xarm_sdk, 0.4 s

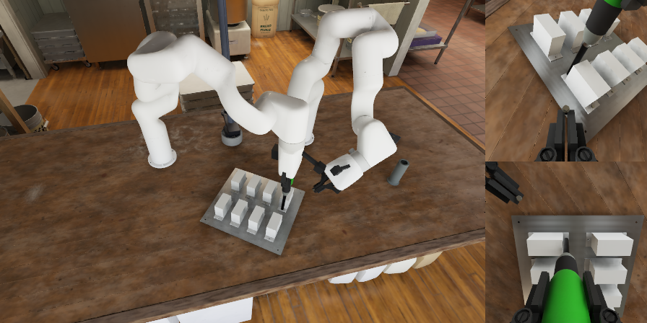R 448 105 951, 4 5 -100, 79 -61 0, 34. L 443 237 861, 5 -81 -58, -92 -26 29, 2. Camera 989 -172 1624, -68 16 -71, 22 98 0
right.set_servo_cartesian([448.1, 104.5, 950.9, 179.9, -3.4, 52.2])
right.set_gripper_position(322)
left.set_servo_cartesian([443.5, 236.6, 860.7, 154.0, -49.5, -53.6])
left.set_gripper_position(19)

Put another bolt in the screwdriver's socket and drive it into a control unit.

right.set_servo_cartesian([447.9, 103.1, 943.9, 180.0, -3.4, 52.2])
right.set_gripper_position(0)
left.set_servo_cartesian([475.1, 185.0, 849.3, 174.9, -58.9, -83.2])
left.set_gripper_position(0)
